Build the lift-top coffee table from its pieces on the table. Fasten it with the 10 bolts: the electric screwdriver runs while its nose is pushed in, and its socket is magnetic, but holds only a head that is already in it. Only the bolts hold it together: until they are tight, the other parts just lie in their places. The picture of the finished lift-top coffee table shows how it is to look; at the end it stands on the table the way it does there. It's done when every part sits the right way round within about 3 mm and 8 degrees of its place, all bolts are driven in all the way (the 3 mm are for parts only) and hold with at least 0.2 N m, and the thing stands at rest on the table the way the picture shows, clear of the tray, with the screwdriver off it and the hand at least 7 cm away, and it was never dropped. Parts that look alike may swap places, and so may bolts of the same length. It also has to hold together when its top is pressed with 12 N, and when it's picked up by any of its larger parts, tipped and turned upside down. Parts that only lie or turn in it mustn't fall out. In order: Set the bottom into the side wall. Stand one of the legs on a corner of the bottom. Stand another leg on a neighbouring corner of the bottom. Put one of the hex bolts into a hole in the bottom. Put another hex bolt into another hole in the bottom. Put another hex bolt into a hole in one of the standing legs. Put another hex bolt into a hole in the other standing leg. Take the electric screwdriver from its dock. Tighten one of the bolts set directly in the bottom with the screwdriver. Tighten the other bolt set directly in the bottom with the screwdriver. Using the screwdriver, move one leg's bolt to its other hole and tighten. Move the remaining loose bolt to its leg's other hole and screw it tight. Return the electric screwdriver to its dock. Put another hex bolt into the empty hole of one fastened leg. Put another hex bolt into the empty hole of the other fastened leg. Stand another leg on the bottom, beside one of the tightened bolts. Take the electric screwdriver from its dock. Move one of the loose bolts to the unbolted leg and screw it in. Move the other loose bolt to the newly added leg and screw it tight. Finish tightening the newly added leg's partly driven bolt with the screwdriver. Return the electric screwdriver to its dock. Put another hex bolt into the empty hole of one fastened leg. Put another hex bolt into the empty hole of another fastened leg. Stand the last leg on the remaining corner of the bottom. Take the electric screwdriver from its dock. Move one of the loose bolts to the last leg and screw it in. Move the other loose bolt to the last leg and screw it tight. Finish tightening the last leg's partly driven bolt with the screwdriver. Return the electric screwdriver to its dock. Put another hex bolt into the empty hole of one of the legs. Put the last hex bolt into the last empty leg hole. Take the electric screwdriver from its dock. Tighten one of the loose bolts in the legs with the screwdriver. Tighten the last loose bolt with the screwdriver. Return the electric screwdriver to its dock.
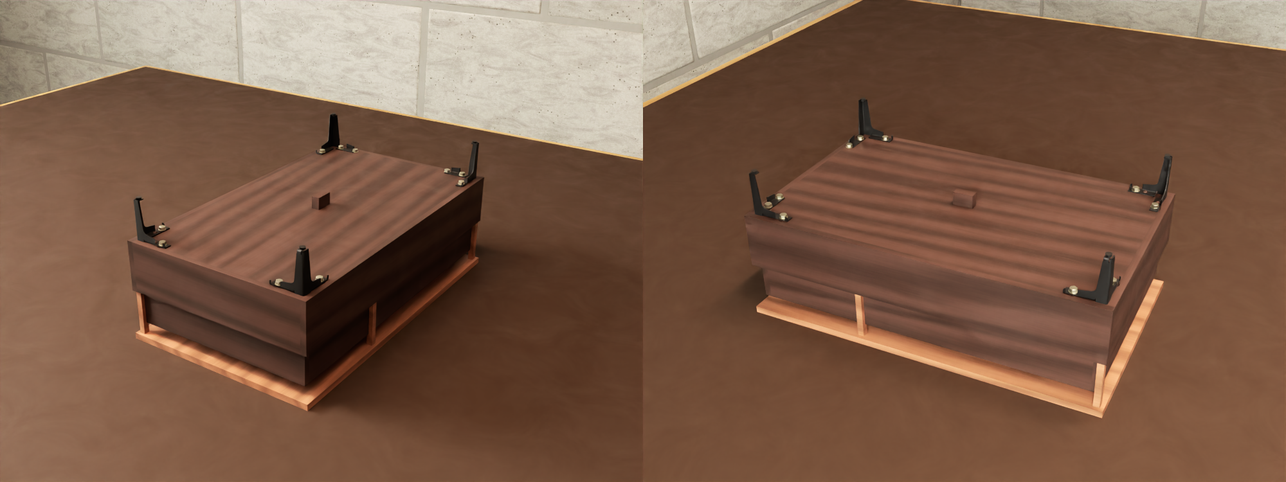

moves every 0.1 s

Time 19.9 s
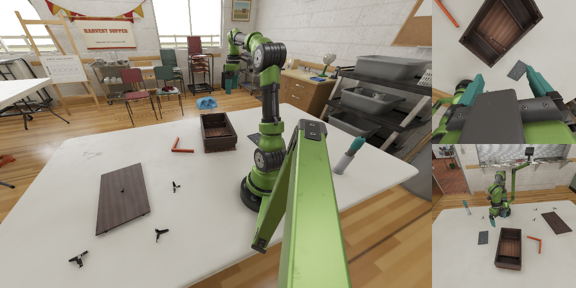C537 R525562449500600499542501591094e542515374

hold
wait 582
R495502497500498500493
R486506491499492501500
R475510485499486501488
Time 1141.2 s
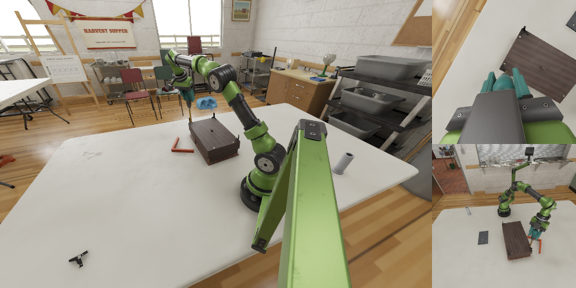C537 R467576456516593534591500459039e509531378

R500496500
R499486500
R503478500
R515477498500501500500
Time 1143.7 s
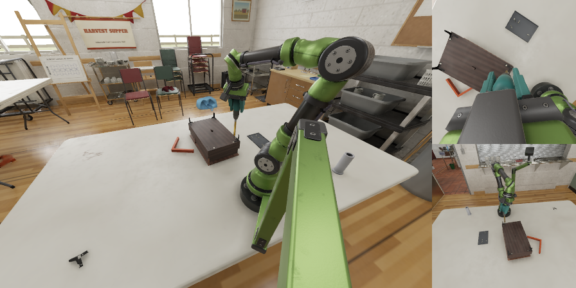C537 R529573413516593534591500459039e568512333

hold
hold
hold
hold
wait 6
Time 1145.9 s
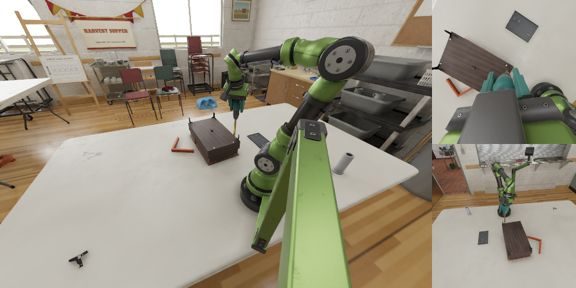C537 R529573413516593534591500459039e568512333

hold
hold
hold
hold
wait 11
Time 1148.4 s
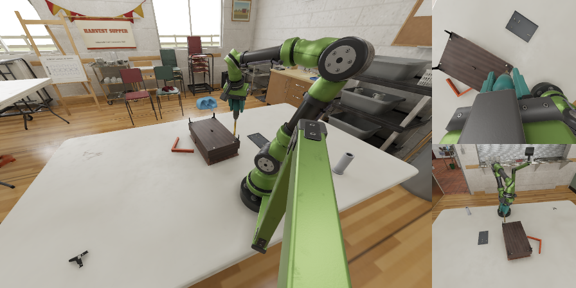C537 R529573413516593534591500459039e568512333

hold
hold
hold
hold
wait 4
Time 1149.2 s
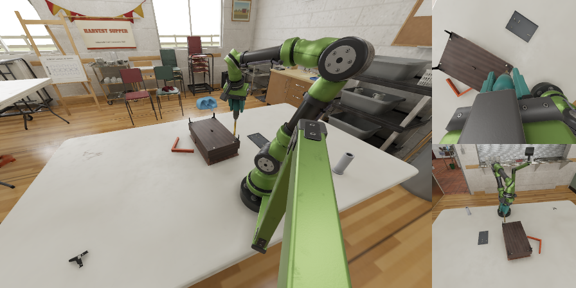C537 R529573413516593534591500459039e568512333

hold
hold
R504502499
R508506497
R508509496
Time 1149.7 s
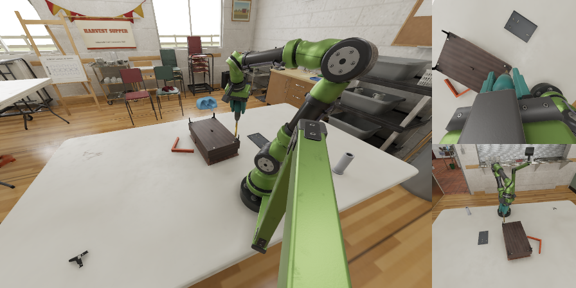C537 R531574413516593534591500459039e569512332

R505509498
R502506499
hold
hold
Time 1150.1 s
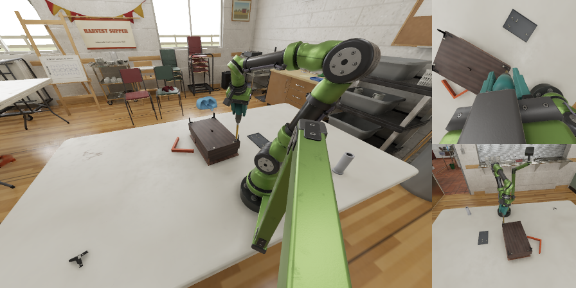C537 R532577412516593534591500459039e570512332

R500499500
hold
hold
hold
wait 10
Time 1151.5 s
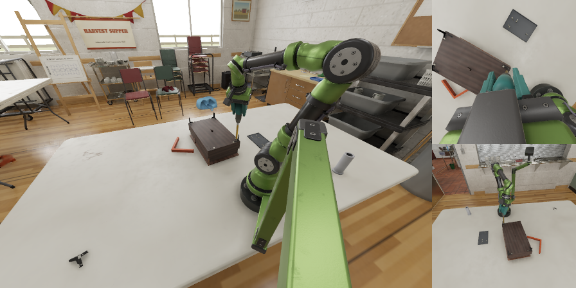C537 R532577412516593534591500459039e570512332

hold
hold
hold
hold
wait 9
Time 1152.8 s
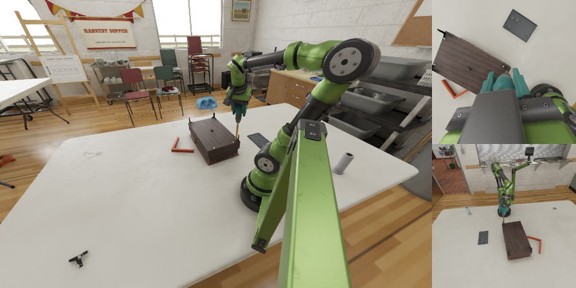C537 R532577412516593534591500459039e570512332

hold
hold
hold
hold
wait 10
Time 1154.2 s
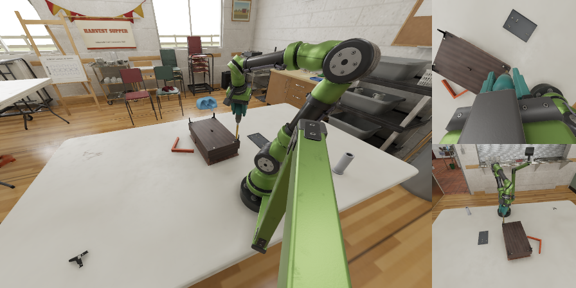C537 R532577412516593534591500459039e570512332

hold
hold
hold
hold
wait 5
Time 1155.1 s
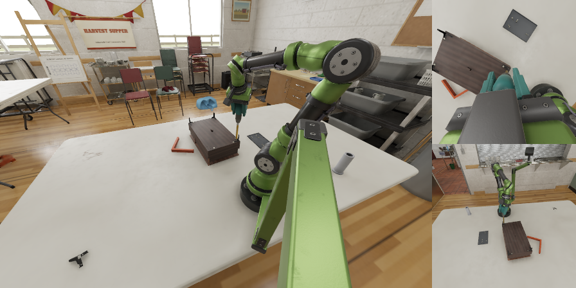C537 R532577412516593534591500459039e570512332

hold
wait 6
R500500500
R500501500
R500502500
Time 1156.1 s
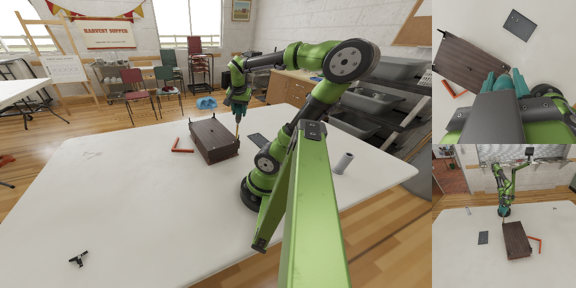C537 R532578412516593534591500459039e570512332

hold
R500501500
R500502500
R500502500
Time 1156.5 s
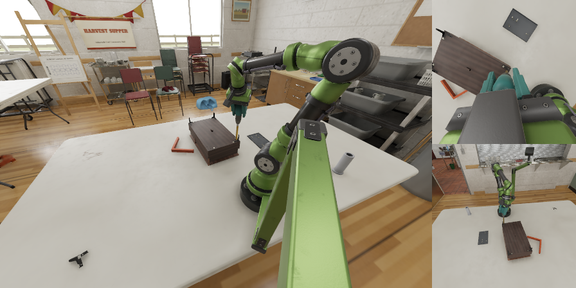C537 R532579412516593534591500459039e570512332

R500501500
R500501500
hold
hold
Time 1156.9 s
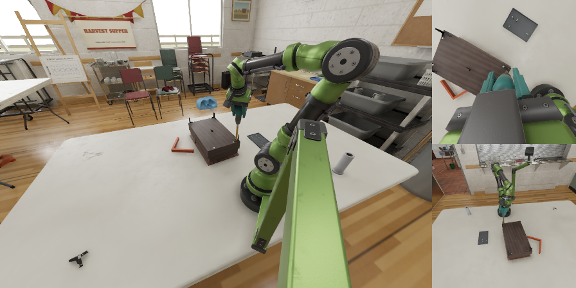C537 R532579412516593534591500459039e569512332

R500500500
R500501500
R500502500
hold
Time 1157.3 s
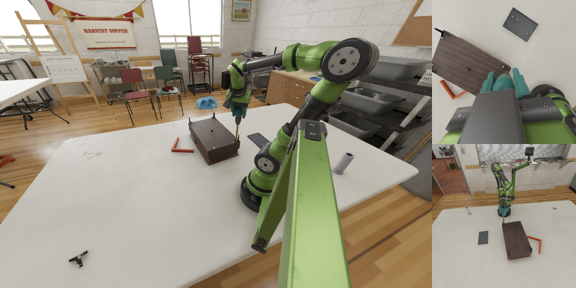C537 R532580412516593534591500459039e569512332

R500501499
hold
R500501500
hold
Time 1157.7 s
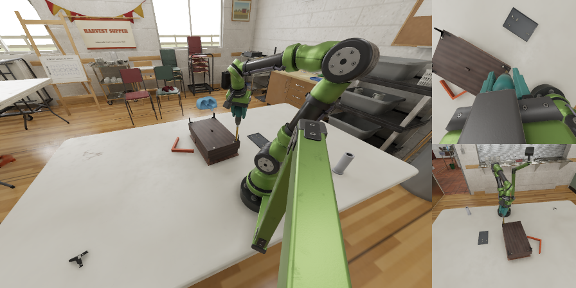C537 R532580412516593534591500459039e569512332

hold
hold
hold
hold
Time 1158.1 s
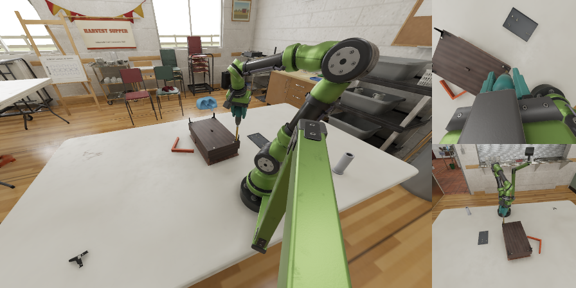C537 R532580412516593534591500459039e569512332

hold
hold
Re488499492
hold
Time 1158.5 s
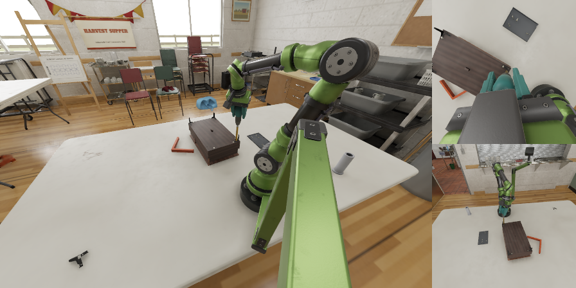C537 R532580412516593534591500459039e567512331

hold
hold
hold
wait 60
R501501499
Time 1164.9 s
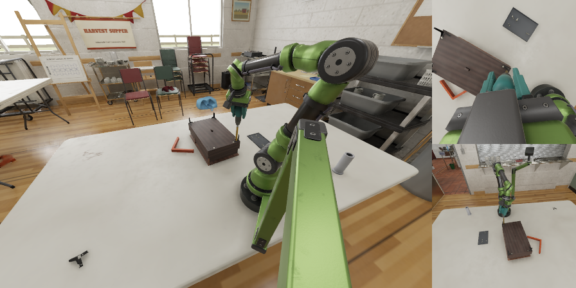C537 R532580412516593534591500459039e566512330

hold
R502501498
R502501497
hold
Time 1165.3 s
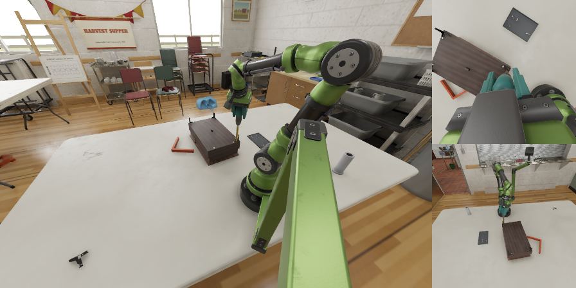C537 R533580411515592535591501459039e567512329

hold
R501502499
hold
hold
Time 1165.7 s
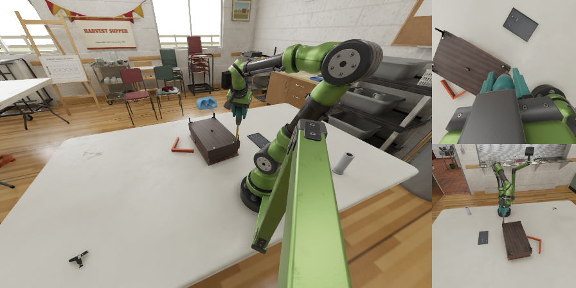C537 R533580411515592535591501459039e568512329

R500502500
R499502501
R499501502
hold
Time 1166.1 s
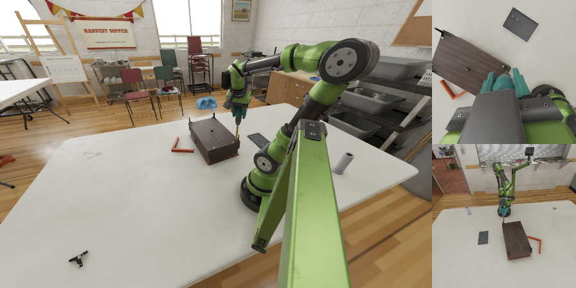C537 R532580412515593534591500459039e567512330

hold
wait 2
Re494499498
hold
hold
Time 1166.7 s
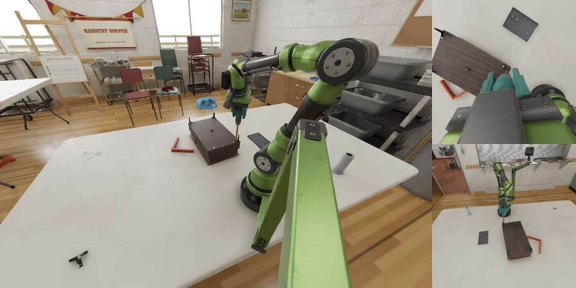C537 R532580412515593534591500459039e565512329

hold
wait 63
R501501499
R501501498
R502501497
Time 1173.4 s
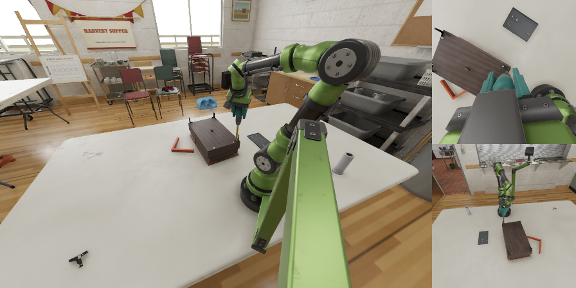C537 R533580412515593535591501459039e566512328

hold
hold
hold
R500502499
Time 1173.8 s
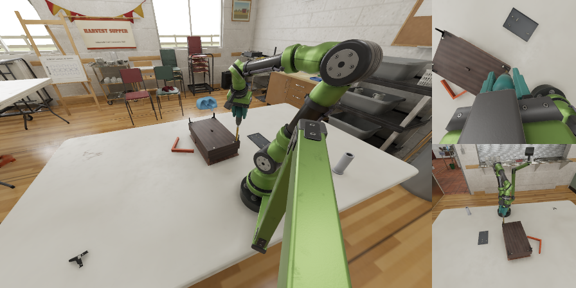C537 R533580411515592535591501459039e566512328

R500502500
R500502501
R499502501
R499502502
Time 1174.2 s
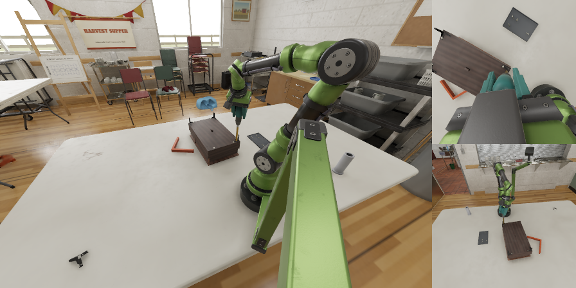C537 R532580412515593534591500459039e566512329

hold
hold
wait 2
Re496499499
hold
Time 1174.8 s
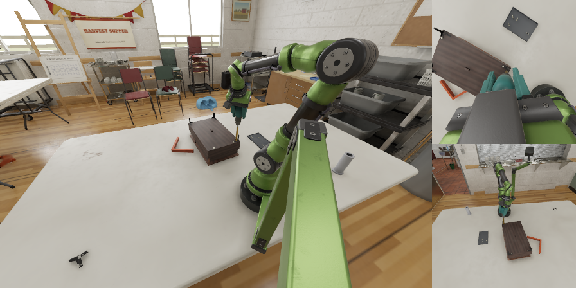C537 R532580412515593534591500459039e565512329

hold
hold
R500501500
hold
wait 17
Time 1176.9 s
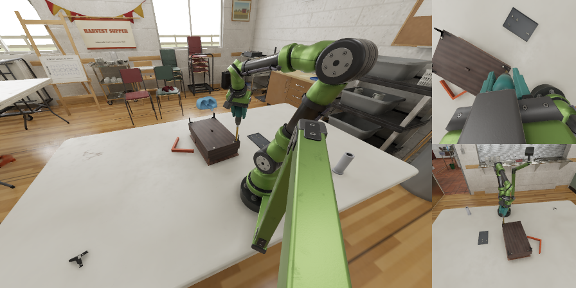C537 R532580412515593534591500459039e564512328

hold
hold
hold
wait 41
R500503500
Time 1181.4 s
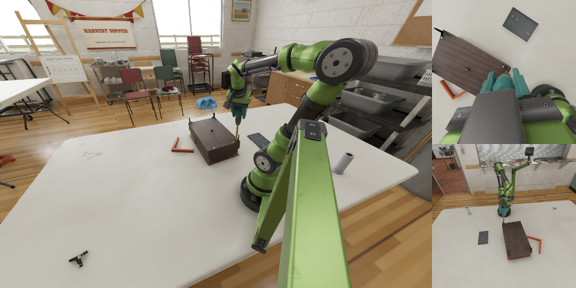C537 R532580412516593534591500459039e564512328

hold
hold
hold
R500503500
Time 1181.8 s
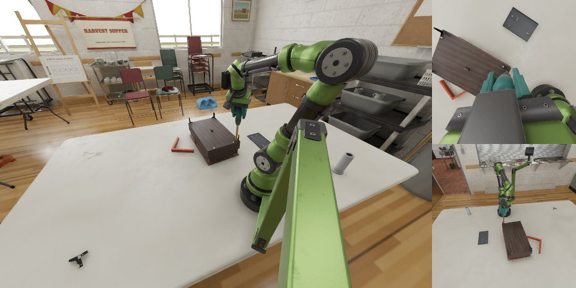C537 R532581412516593534591500459039e564512329

hold
R500503500
hold
R500503500
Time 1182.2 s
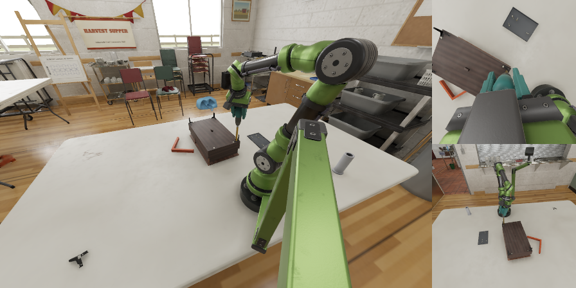C537 R532581412516593534591500459039e564512329

hold
R500503500
hold
R500503500
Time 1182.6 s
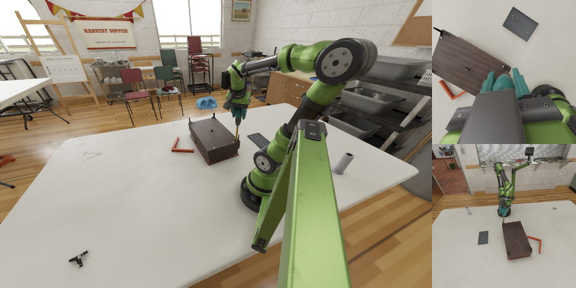C537 R532581412516593534591500459039e564512329

hold
hold
R500503500
hold
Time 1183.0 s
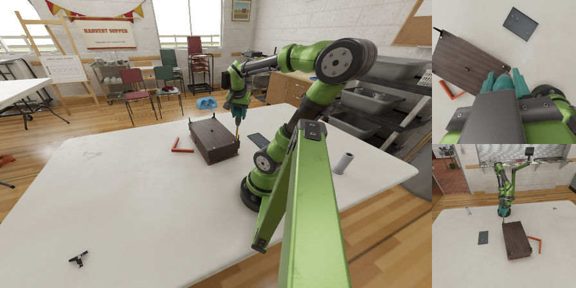C537 R532581412516593534591500459039e564512329

hold
hold
R500503500
hold
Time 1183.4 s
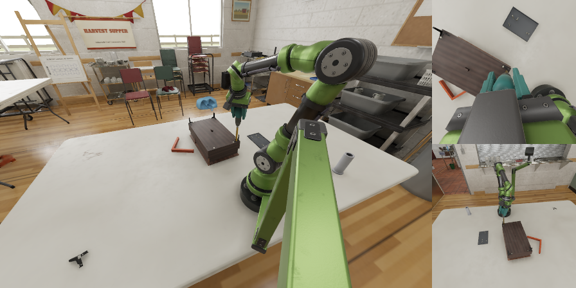C537 R532581412516593534591500459039e564512329

hold
hold
hold
hold
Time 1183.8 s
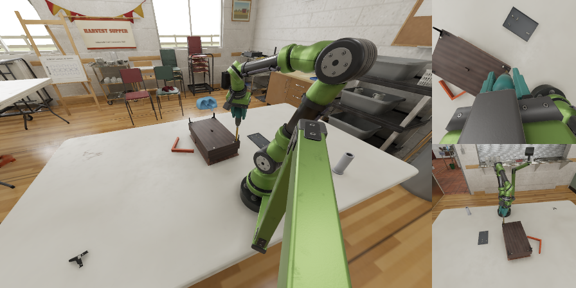C537 R532581412516593534591500459039e564512329

R500503500
hold
hold
hold
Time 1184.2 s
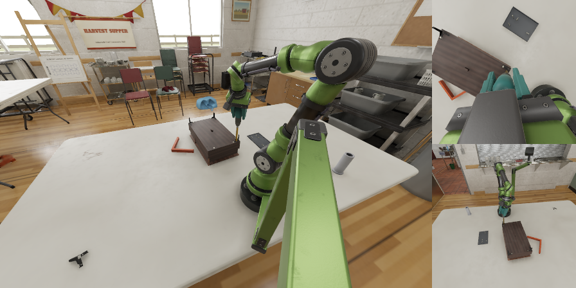C537 R532582412516593534591500459039e564512329

hold
hold
hold
hold
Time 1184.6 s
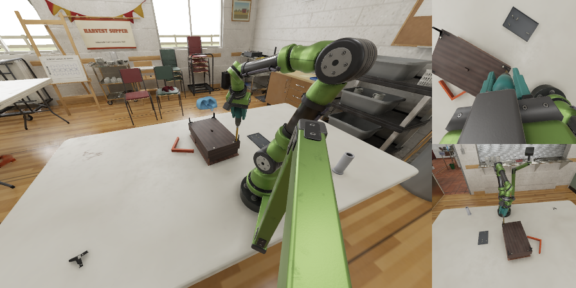C537 R532582412516593534591500459039e564512329

hold
R500503500
hold
hold
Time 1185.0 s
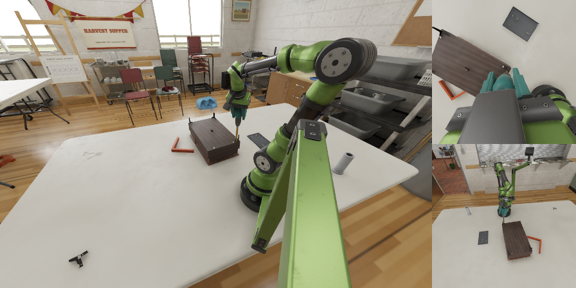C537 R532582412516593534591500459039e564512329

hold
hold
hold
hold
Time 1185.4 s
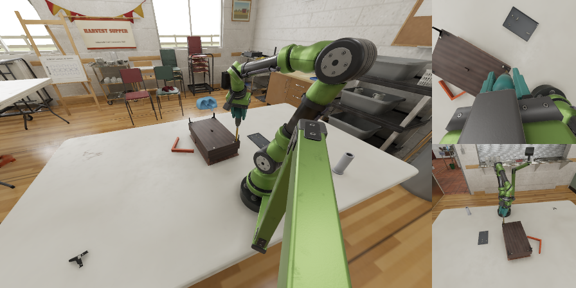C537 R532582412516593534591500459039e564512329

R500503500
hold
hold
hold
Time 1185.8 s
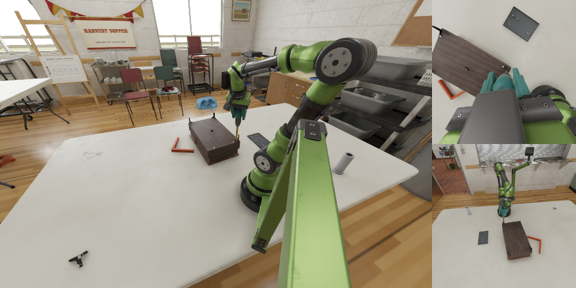C537 R532582412515593534591500460039e564512329

hold
hold
hold
hold
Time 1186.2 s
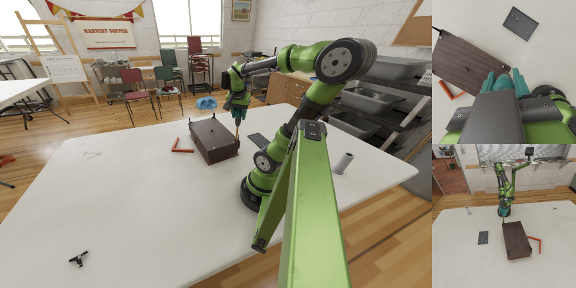C537 R532582412516593534591500459039e564512329

hold
hold
hold
hold
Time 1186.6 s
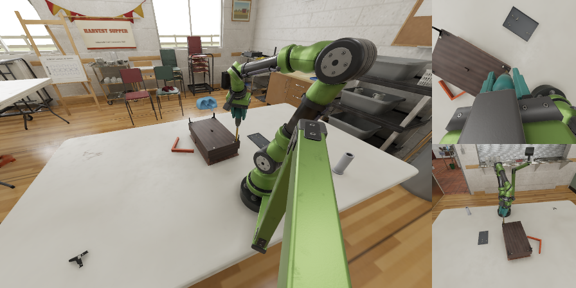C537 R532582412516593534591500459039e564512329

hold
hold
hold
Re491499496
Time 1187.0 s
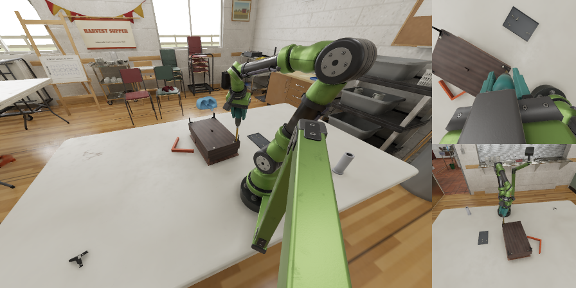C537 R532582412516593534591500459039e564512329

hold
hold
hold
R500501500
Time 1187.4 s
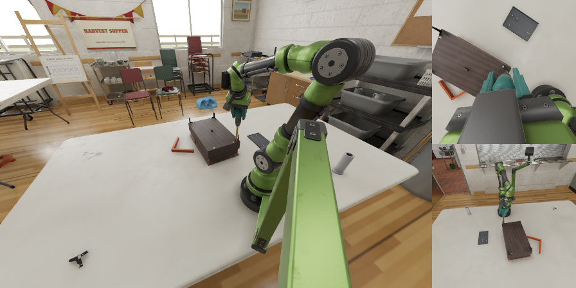C537 R532582412516593534591500459039e562511328

R500499501
R500498501500497500500
R500499500500494500500
R500498500
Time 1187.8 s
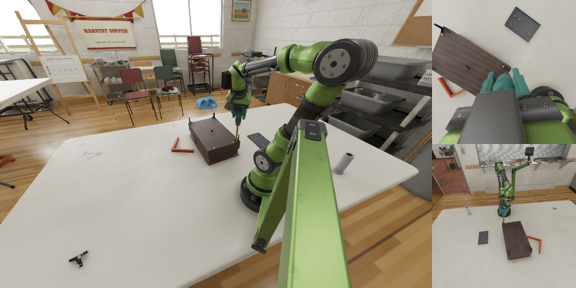C537 R532581412513593535593500463039e563512327

R500497500500500499500
hold
R500496500500501500500
R500496500
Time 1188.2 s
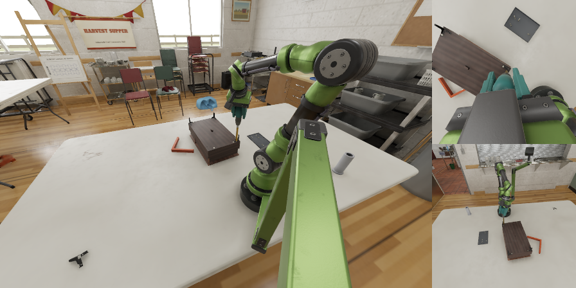C537 R532581412514593535593500462039e563512327

R500496500
R500497500
R500497500
R500497500
